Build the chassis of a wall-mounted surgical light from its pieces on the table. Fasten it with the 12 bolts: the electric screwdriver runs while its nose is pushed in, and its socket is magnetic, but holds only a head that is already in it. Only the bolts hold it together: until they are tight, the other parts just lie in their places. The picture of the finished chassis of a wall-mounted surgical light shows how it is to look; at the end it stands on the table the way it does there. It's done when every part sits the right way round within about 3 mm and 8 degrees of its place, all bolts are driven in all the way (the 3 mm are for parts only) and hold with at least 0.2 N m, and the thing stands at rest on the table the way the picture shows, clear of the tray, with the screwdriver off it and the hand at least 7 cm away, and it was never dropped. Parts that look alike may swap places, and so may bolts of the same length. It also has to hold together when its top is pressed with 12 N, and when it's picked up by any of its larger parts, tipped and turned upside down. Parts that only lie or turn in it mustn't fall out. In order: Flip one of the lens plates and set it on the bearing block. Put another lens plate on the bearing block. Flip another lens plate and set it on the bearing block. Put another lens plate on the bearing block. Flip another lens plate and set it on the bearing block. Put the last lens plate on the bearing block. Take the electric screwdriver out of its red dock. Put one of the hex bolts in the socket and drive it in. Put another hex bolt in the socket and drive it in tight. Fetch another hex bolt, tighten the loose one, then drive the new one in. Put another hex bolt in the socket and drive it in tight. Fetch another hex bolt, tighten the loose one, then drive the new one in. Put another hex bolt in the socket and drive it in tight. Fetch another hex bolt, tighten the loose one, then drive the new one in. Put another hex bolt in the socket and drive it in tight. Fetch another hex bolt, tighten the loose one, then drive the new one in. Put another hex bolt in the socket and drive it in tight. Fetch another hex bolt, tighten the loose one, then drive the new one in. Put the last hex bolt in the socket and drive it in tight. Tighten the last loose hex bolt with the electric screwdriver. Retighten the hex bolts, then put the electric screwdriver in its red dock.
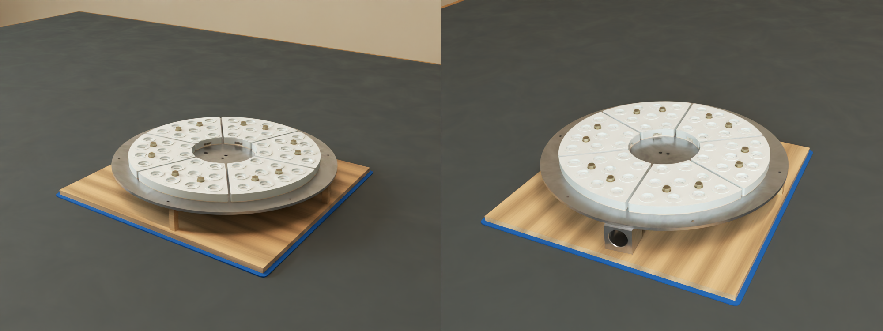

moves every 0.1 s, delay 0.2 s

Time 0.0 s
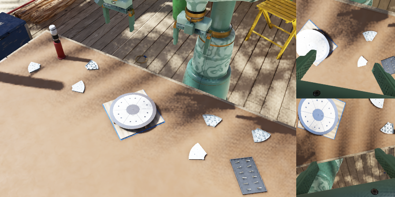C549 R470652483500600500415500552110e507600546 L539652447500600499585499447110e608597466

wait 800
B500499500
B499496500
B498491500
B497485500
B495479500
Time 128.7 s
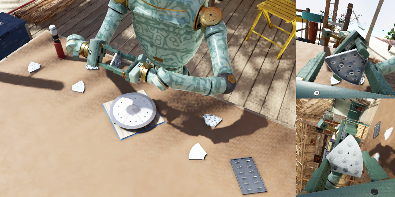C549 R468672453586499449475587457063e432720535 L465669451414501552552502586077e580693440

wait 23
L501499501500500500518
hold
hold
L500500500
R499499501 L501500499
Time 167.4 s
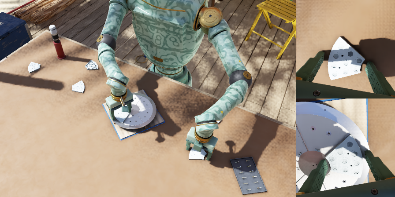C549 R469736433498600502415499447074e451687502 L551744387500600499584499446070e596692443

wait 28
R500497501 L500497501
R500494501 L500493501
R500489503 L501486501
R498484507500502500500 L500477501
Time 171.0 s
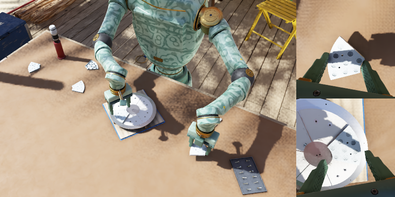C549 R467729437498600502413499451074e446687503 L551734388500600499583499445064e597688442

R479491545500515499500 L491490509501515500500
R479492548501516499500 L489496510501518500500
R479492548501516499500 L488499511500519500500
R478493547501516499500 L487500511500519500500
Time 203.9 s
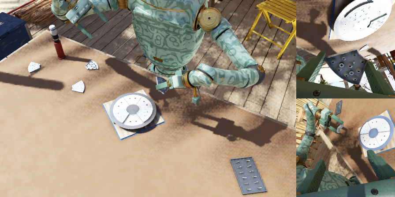C549 R450652480571557458430559461082e395675551 L515700443435564540425454452077e612691450

R513508469486497489500 L455476510512498516500
R513516473485498489500 L454476510512498516500
R511523477485499489500 L454476510512498516500
R508528481485499489500e534553496 L454476511512498516500
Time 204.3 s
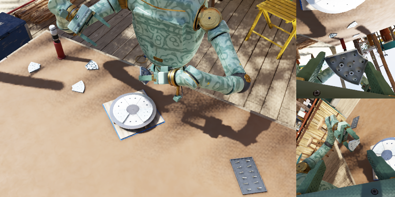C549 R455653467581535453442560445082e403687540 L495690448423540549437448442077e598699447

R507530485485499489500 L456476510512498516500
R506528489487499490500 L461478509511498514500
R504524492489500492500 L467482507510498512500
R502517495492500494500 L476487505507498509500
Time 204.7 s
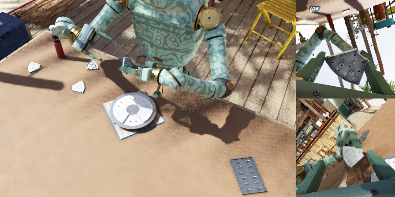C549 R458665460585512449452555432082e416708538 L476680452416513552449447432077e581708448

R502511498495500496500 L486492503504499506500
R502505500 L494496501502499503500
hold
hold
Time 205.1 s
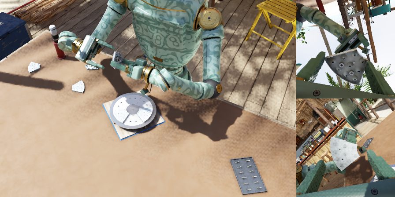C549 R459671458586500449456551426082e425718539 L467675454415499552456449426077e571713451

hold
R500499500
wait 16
R501500501
R504500500500500501500
R509499497
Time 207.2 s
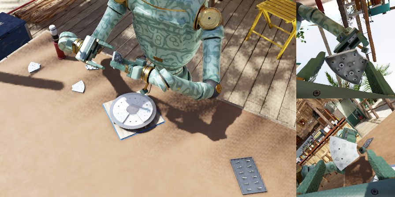C549 R459672458586500449456551426082e426719539 L467675454414499551456449426077e570713451

R514499495500499501500
R516500494500500501500
R515500494500500501500
R512500495
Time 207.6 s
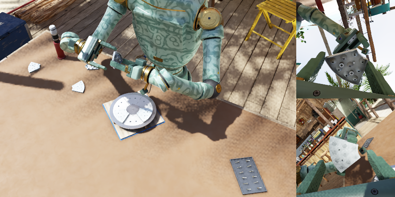C549 R462672456586501449455550426082e427719538 L467675454414499551456449426077e570713451

R508499497
R505499498
hold
hold
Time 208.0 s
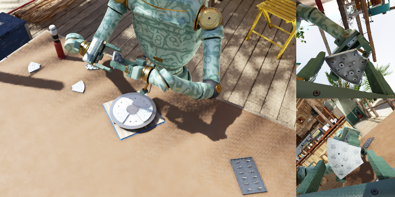C549 R467672454586502449455550426082e429719535 L467675454414499551456449426077e570713451

R500500501500500500477
hold
hold
hold
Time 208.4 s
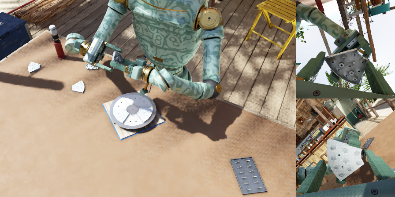C549 R467672453586502449455550426064e429719535 L467675454414499551456449426077e570713451

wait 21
L500499500500500500519
hold
hold
hold
L501500501
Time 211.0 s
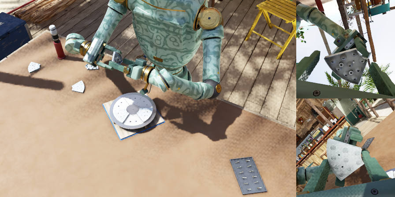C549 R467672454586502449455550426063e429719535 L467675454414499551456449426096e570713451

R498499502 L503500500
R495499503e499500501 L506499497
R492500505501500502500 L512500494499500499500
R491503507502500503500 L517502492499500498500
R493507506503500506500 L523505491498500496500
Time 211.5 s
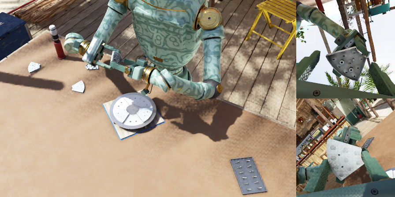C549 R466672454586502449455550426063e429719536 L469675453414499551456449426096e571713451

R498512504504500509500 L527509491496500492500
R507517501506499513500 L530513492493500489500
R513521499508499515500 L530515493492500486500
R515523497509500516500e494489493 L531517493491501485500
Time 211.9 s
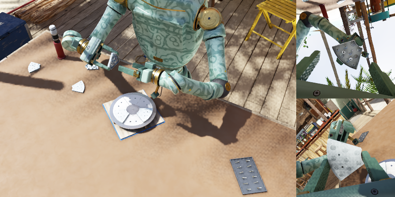C549 R464676456585514449450549429063e424717538 L479678449414509551452449428096e580710450

R514523497509500517500 L531518493491501484500
R515523498509500517500 L532519494491500484500
R515523498509500517500 L532518494490500484500
R515522498508499517500 L532518494490501483500
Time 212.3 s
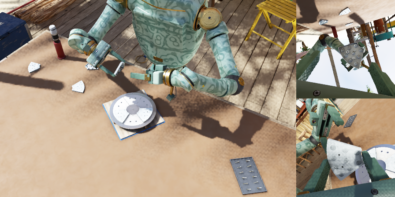C549 R470685455579539454439545435063e421712535 L492686445419533548441452435096e592702447

R514522498508499517500 L532517493491501483500
R514522498509500517500 L532517494491500484500
R514521498509500517500e505484481 L533517494491500484500
R514521498509499517500 L533518494491500484500
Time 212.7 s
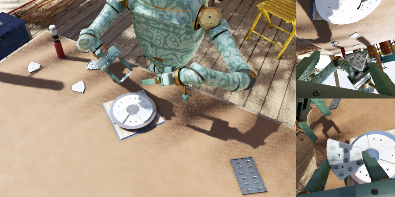C549 R477695453567563461430538440063e420706530 L505693442430557542431458441096e602693446

R514521498509499516500 L533517493491500483500
R513521498509500516500 L533516492491500483500
R513520499508500517500 L534516492491501484500
R513520499508499517500 L534517492491501484500
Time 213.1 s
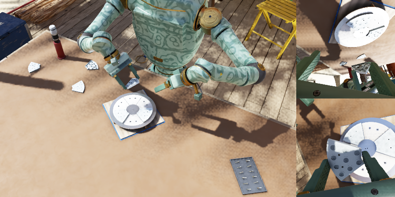C549 R483705452551581471423528443063e422699522 L519701439445577533422467446096e610686447

R513520498509499517500 L534516492491500484500
R512520498509499516500 L533515492491500484500
R512520499509499516500 L534515492491500483500
R512520499508500516500e528487481 L534515492490500483500
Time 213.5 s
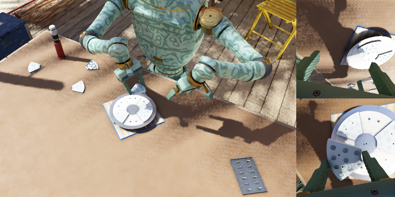C549 R488714451529594484418516446063e428690513 L534708435464591522416479450096e615680449

R512520499508500516500 L534515492490500484500
R510520499506499513500 L531513493492500485500
R507520499505499510500 L527511494493500487500
R504519500503500505500 L519508495494500490500
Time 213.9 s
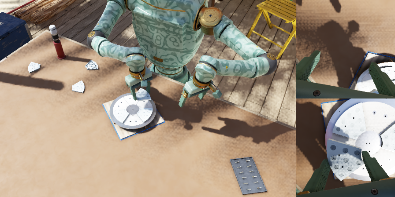C549 R493723450507600497416504446063e439684505 L548714431486599508413492452096e620677451

R502517501501500502500 L513505498496500494500
R501514501 L507502499498500497500
R500509501
R500504500
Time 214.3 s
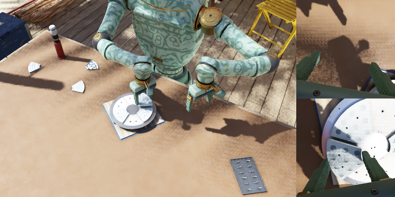C549 R495731450500600501416501446063e446685503 L555717429498600501412499452096e622675452

hold
hold
hold
hold
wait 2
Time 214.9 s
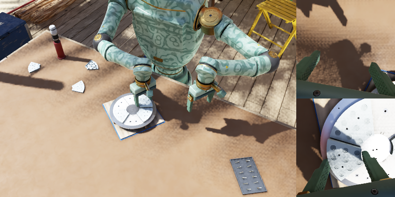C549 R495733450501600500416501446063e446687503 L555717429499600501412499452096e622675453

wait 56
R500500501500500501500
R500502501
R500504501
R500506501
R500505501
R500504501
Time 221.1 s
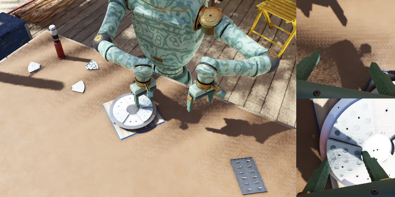C549 R495734450500600500416500446063e446688503 L555717429499600501412499452096e622675453

R500503501
hold
hold
hold
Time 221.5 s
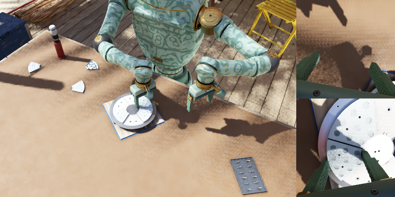C549 R495736450500600500416500446063e446689504 L555717429499600501412499452096e622675453

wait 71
R501500500500500501514
R501500500500500501510
R500499500500500500500
hold
R500496501
